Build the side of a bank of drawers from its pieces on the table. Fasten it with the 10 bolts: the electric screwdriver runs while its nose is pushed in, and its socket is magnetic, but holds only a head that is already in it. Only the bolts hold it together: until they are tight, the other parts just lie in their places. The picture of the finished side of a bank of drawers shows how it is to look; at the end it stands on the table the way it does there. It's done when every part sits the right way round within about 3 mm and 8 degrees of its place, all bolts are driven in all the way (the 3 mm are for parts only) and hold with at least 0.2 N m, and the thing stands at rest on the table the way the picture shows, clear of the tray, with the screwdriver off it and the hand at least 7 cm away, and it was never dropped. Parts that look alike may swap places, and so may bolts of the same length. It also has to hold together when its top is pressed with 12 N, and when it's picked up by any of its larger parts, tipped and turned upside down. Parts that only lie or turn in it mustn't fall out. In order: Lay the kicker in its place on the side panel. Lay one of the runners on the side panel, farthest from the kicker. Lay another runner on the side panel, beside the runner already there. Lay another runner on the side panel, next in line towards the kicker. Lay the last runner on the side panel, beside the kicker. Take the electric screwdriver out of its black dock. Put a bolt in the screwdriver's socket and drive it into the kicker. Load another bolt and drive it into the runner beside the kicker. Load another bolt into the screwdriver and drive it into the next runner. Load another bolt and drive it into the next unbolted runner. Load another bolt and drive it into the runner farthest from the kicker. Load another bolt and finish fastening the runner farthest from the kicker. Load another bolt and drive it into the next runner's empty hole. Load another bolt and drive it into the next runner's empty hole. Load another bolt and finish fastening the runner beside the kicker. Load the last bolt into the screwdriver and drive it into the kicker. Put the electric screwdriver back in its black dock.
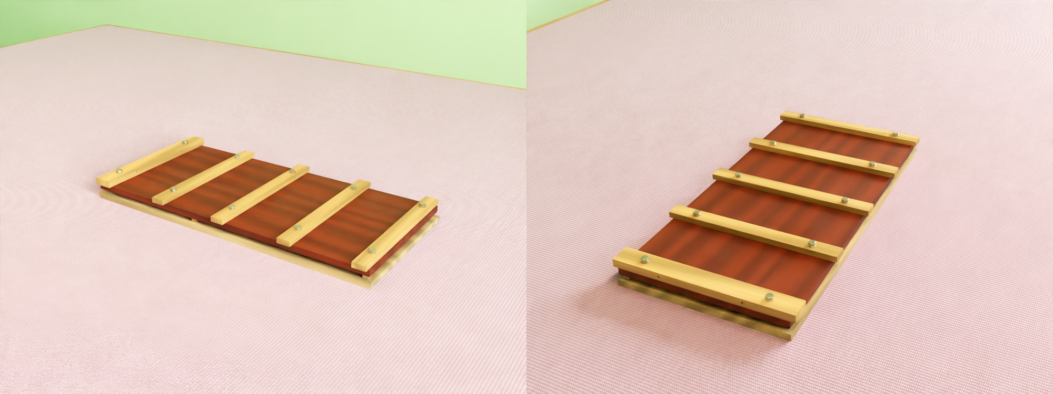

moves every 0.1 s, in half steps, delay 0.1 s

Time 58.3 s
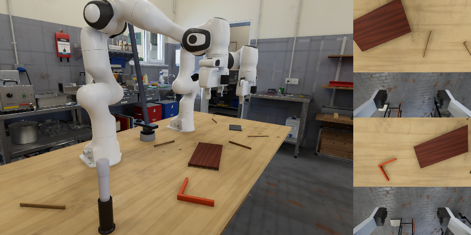C514 R536531463500600500560500580080e423453493 L592546533500600500560500580080e528454626

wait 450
L501500501
L506502506500506500500
L513508513500514500500
L522514523500522500500
L532522533500532500500
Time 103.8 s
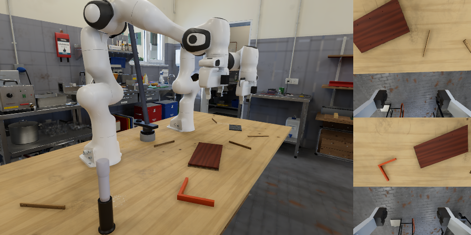C514 R536531463500600500560500580080e423453493 L593547534500600500564500577080e528454626

L543528544500544500500
L552534553500554500497
L556540560500562500500
L557546564500568500500
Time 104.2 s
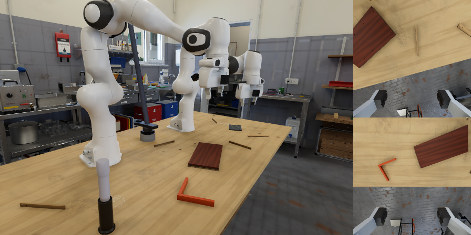C514 R536531463500600500560500580080e423453493 L602552543500600500585500553079e530454626

L560552564500568500500
L560556562499568499500
L560558562499568499500
L559556560501570499496
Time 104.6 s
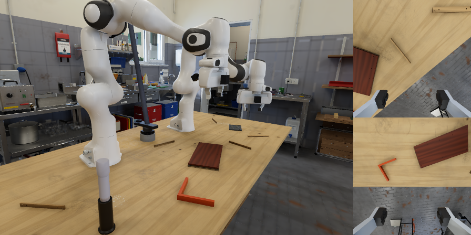C514 R536531463500600500560500580080e423453493 L615563556499600500600501504077e536456625

L559558563501568499500
L557558561499568499500
L557560561499568499500
L556562557500570500495
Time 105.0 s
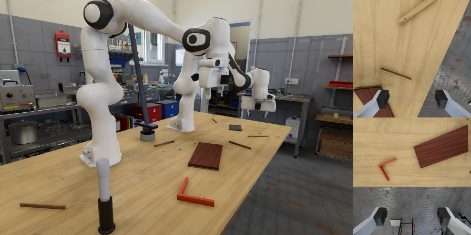C514 R536531463500600500560500580080e423453493 L627576570500600500588500453073e545459622

L556566557500568500500
L556566557501566499500
L552562553500562497500
L546556547499556499500
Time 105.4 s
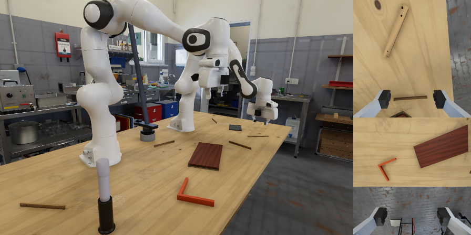C514 R536531463500600500560500580080e423453493 L639589582500600501553501415068e557464620

L535548539500546500500
L527540530500536500500
L518526519499524499500
L510516513499514499500
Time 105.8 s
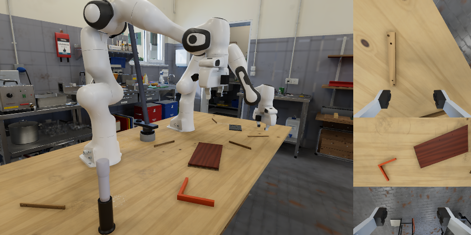C514 R536531463500600500560500580080e423453493 L647600590499600500519501402068e567471621

L504506504
L501502501
L500498500501500499500
hold
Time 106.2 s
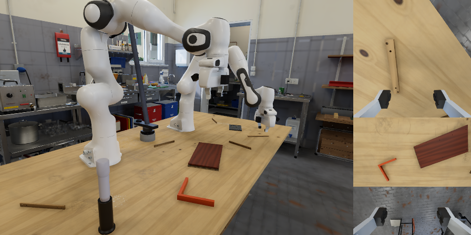C514 R536531463500600500560500580080e423453493 L649602592500600500513500401068e569472622

hold
hold
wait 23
L500500500500500500495
L497504506
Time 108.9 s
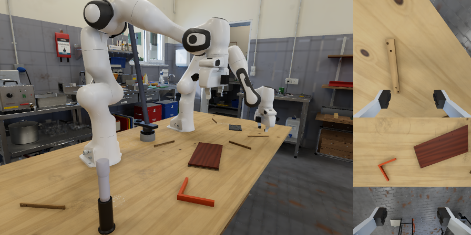C514 R536531463500600500560500580080e423453493 L648602592500600501512500401068e569472621

L491510511500500500483
L483522522
L474532531500500500485
L470540538
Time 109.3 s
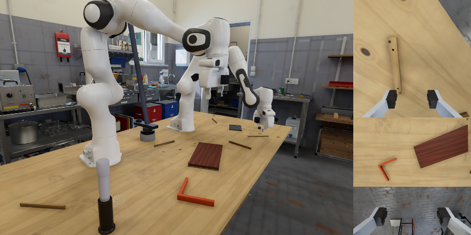C514 R536531463500600500560500580080e423453493 L647604594500600500512500401048e569472622

L473540535
L479540524
L487536513
L494528506
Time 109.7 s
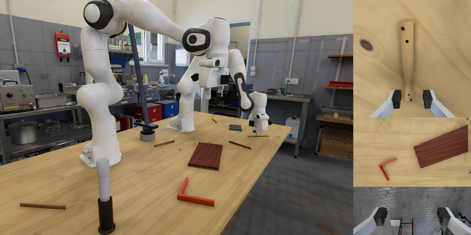C514 R536531463500600500560500580080e423453493 L641613601500600500512500401034e572474623

L499520504
L501510501
L500506500
hold
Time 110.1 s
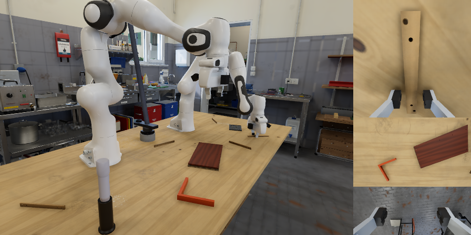C514 R536531463500600500560500580080e423453493 L640617602500600500512500401034e574476623

hold
L500498500500500500477
hold
L500500500
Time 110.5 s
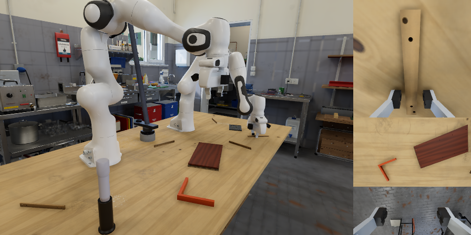C514 R536531463500600500560500580080e423453493 L640618602500600500512500401034e574476623

hold
hold
hold
hold
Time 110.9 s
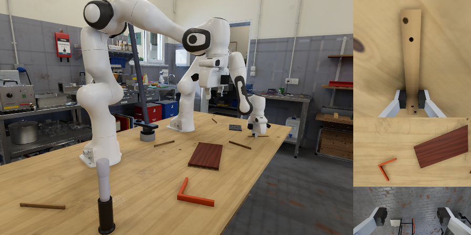C514 R536531463500600500560500580080e423453493 L640618602500600500513500401017e574476623

hold
hold
L500500500500500500490
hold
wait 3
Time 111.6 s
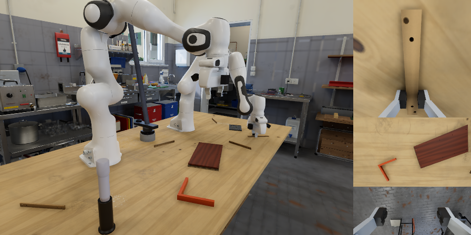C514 R536531463500600500560500580080e423453493 L640618602500600500513500401016e574476623

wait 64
R500502503501502499500 L500496500
R501504507506506497496 L500490500
R503508517511514494500 L500478500
R507514527519520490492 L499468501
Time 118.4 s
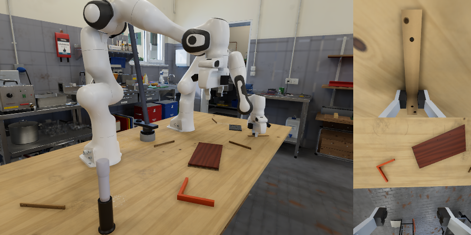C514 R536531464502600503563497578079e422453493 L640616602500600500512500401016e574476623

R508522540526528486500 L497458500499494501500
R509528550534536483494 L490454496496488504500
R511532557543542484500 L486448489493478507500
R511536562548546484495 L480448483491468511500
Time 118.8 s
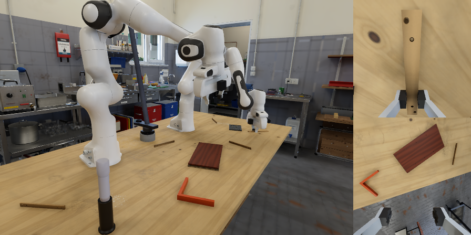C514 R538536474514596522577475559066e421453494 L639607602499600498519499402016e568471625

R511540565554546486500 L473454476490456515500
R511544565557544489495 L465460467488448520500
R511546562558542494500 L459466464487440524500
R511548562561540496494 L455468460487436527500
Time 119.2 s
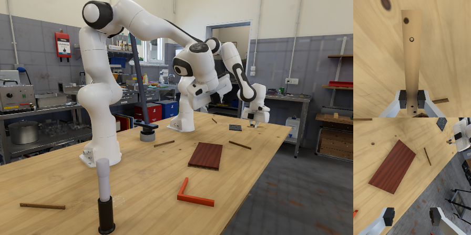C514 R541545487535580549587453516056e421453494 L632598596490599488552495415016e561465627

R511548560564536499500 L452472460488434531500
R509550558566532502495 L452472457490436532500
R509548558569526505500 L452474457491436537500
R506550555571522506495 L452474457494438540500
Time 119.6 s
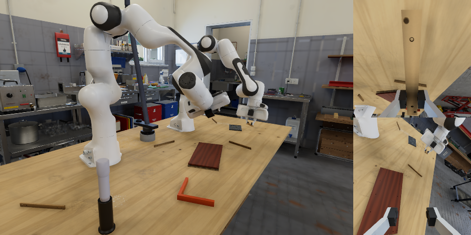C514 R543555500550552569585457471045e428454492 L622592587478594473586506450016e554461628

R509548552568520506500 L451476458495438541500
R512544550564516508496 L451476458497440542500
R515538550558510508500 L450478457499442545500
R515532544549506505500 L450478457501444550500
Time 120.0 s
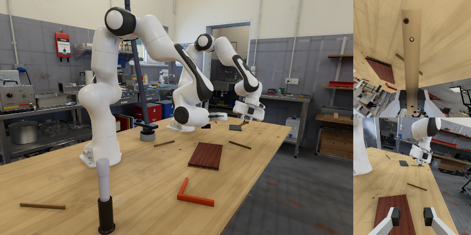C514 R545565511558519579581483444036e443459489 L612586578467584458594533493016e550459628

R515526538537504503500 L447480457502448551500
R514518531525502503500 L448484458504450552500
R510510524516500502500 L448484458506452555500
R508504517 L448486458508452557500
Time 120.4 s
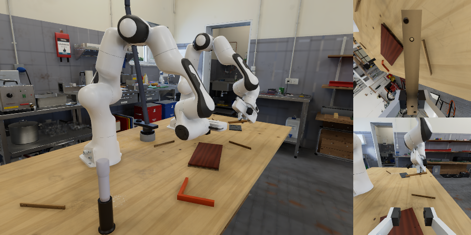C514 R548570519560502580580500440036e455466486 L601582569457571445571565528016e547458628

R506502509 L450486457509456558500
L450488457511460560500
L448490458511462562500
R500500500 L448492458512464564500
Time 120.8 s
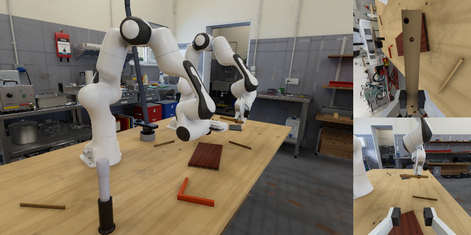C514 R549570521560500580580500440036e457467486 L590579560449556435524583551016e547458627

L450492457513468565500
L450494457515472567500
L448494458516474565500
L450496460518476567500
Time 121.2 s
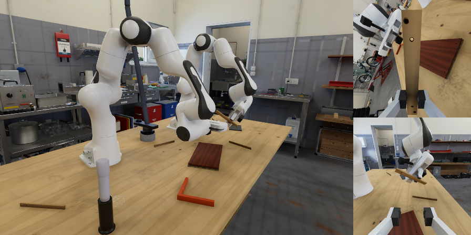C514 R549570521560500580580500440036e457467486 L579578551443537427471575560016e549460625

L450498460518480570500
L452500460518484570500
L452500457516488565500
L451500456515490561500
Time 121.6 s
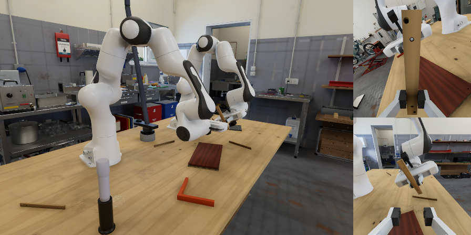C514 R549570521560500580580500440036e457467486 L568577542440518422432540561016e554463621

L454502458512494552500
L459500461511496543500
L465500464508498531500
L471500470505498520500
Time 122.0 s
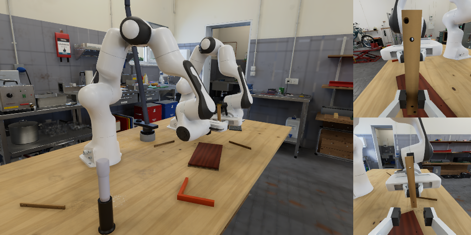C514 R549570521560500580580500440036e457467486 L559577533439503420421506561016e559467616

L479502479501498510500
L486502486
L494500491500500500500
hold
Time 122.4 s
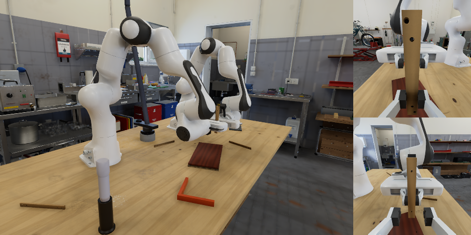C514 R549570521560500580580500440036e457467486 L555577528440499420420500560016e560468614

L500500500
hold
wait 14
R504500504
R507502510501500499496
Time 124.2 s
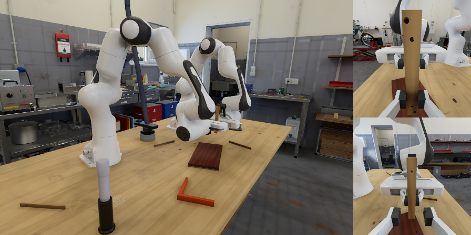C514 R549570521560500580580500440036e457467486 L555577528440500420420500560016e560468613

R511502517
R514502523
R515498524
R514500523
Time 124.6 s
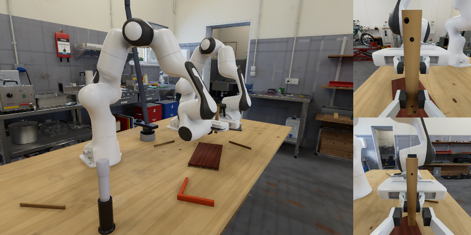C514 R552570525560499580580500440032e459468487 L554577528440500420420500560016e560468613

R513498519
R511500514
R508500509
R506502509
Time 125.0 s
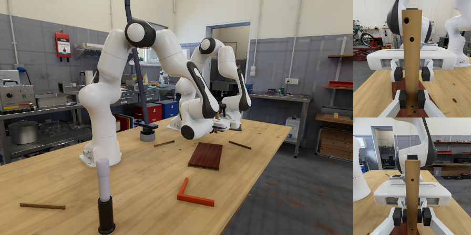C514 R555570528560499580580500440032e460469488 L555577528440500420420500560016e560468613

R503500506
hold
R500500500500500500479
hold
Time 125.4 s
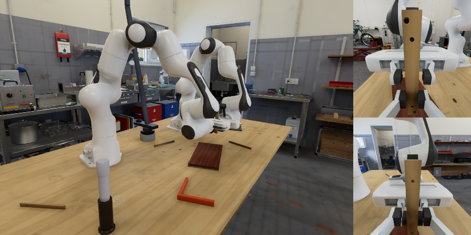C514 R555570529560500580580500440032e461469489 L555577528440500420420500560016e560468613

hold
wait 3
R500500500500500500490
hold
hold
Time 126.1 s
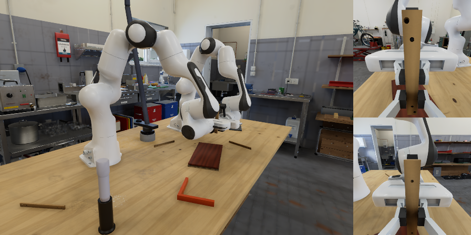C514 R555570529560500580580500440016e461469489 L554577528440500420420500560016e560468613

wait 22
L500500500500500500515
hold
hold
hold
hold
hold
hold
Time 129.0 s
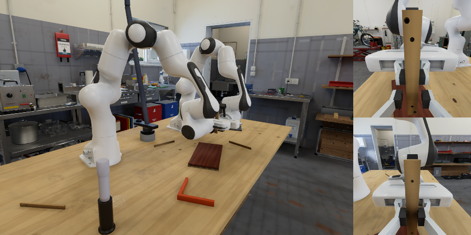C514 R555570529560500580580500440016e461469489 L554577528440500420420500560031e560468613

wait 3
L501500501
L506500506
R500500500497500500500 L511498514
R500500500494500500500 L518498521500500497500
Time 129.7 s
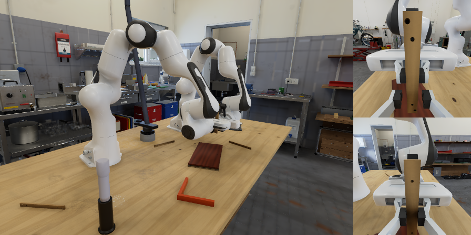C514 R555570529560500580580500440016e461469489 L555577529440500420420500560031e560468614

R499504501489500497500 L527498530502500490500
R499510507479498496500 L536498537503502480500
R498514513468496493500 L546496542503504469505
R498518516456494490500 L555498544502506459500
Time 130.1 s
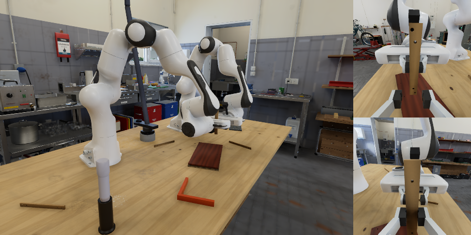C514 R555572530559507581581491442016e460468490 L562577536440507420421508561031e558466617

R498522518448492487500 L562500546505508448509
R497526523439488487500 L566500547508512439500
R497528525437484487500 L566500545508518434505
R498532527435480488500 L567504546509522432500
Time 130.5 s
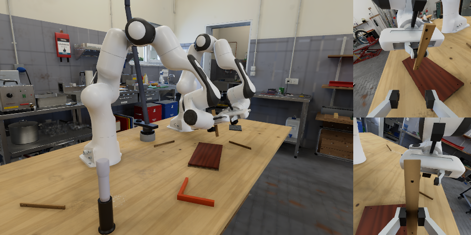C514 R554577534555533577582461458016e457466495 L575576546442533425434535567045e550461622

R500534525435476488500 L569506545511526431504
R500532525436474489500 L570508546512530432500
R498532524439470492500 L570512546513534437504
R497532523441466494500 L569516547516538439500
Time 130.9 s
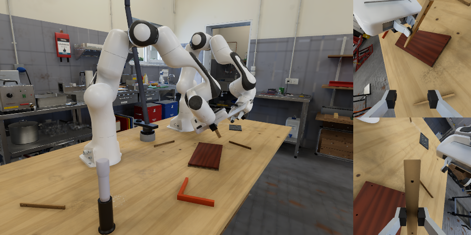C514 R554584539545562565582443497016e457467501 L590578556453564440472554579053e543457626

R498532521442462495500 L567522546519542442504
R498532521443460497500 L569524545520544444500
R498532521446458499500 L569526545523548447504
R498534521449456502500e505518554 L569524545525550451500
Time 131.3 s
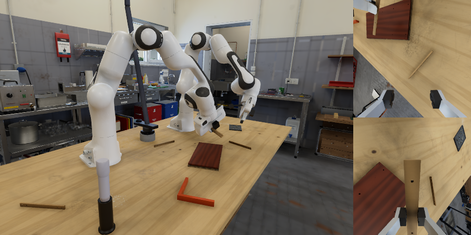C514 R554590544530584545574450544016e460470508 L605582566469587462521545587061e543457626

R498534518452452505500 L565526540527548456507
R496532518453450509500 L560526536527546462500
R496534516457454511500 L549526530524542468500
R496536516464458512500 L539522526520534475500
